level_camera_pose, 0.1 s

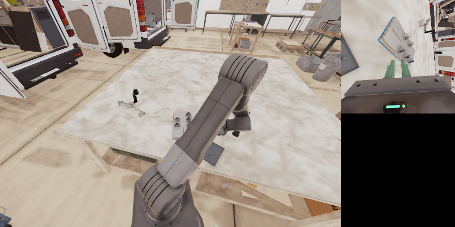R 228 634 557, -64 60 47, -39 -79 47, 16. Base. Camera 735, 0 68 73, 100 0 0
R557659389436560547461421547016 B500500500

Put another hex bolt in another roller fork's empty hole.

R558659386439561551476425562016
